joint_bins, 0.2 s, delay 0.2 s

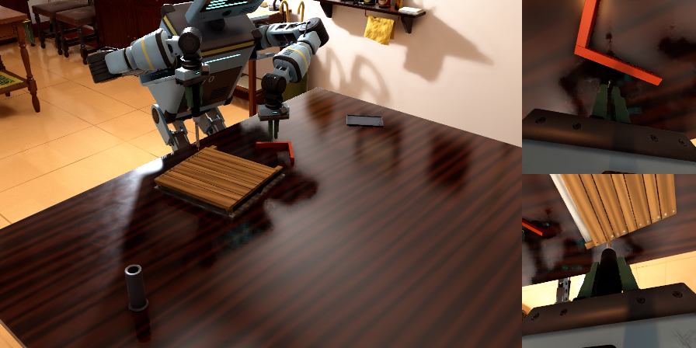R joints 147 59 -88 109 -72 106 43, 463 -306 237, 1 0 -100, 17 -99 0, 29. L joints 141 10 -117 95 -74 66 50, 492 12 28, 0 0 -100, -46 -89 0, 8. Torso joints 298. Base. Camera 1921 -1150 920, -69 53 -50, 61 79 0

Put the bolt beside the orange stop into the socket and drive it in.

126 129 128 129 126 126 128 0 128 128 128 128 128 128 128 20 128 128 128 128
